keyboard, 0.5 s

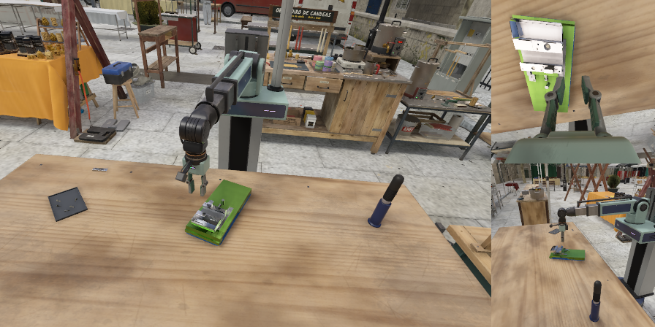R -121 567 642, 0 100 0, -97 0 26, 30. Base. Camera 686, 4 57 82, 100 -8 0

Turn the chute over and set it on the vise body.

> a102 f11 w49 q25
